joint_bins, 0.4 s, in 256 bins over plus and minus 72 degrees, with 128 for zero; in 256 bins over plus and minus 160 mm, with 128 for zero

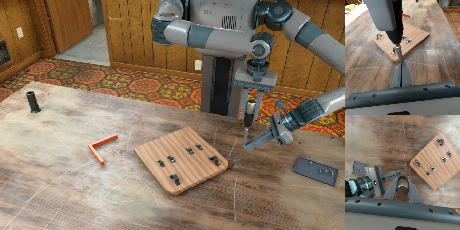R joints 96 -12 -91 74 -84 90 88, 545 213 230, 0 -1 -100, -4 -100 1, 31. L joints 38 63 -54 111 98 -49 134, 541 225 79, 18 -72 -68, -97 -25 1, 2. Torso joints 692. Base. Camera 1486 259 857, -77 -28 -57, -33 94 -1

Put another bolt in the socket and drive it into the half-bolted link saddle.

128 128 128 128 128 128 128 44 128 128 128 128 128 128 128 33 128 128 128 128
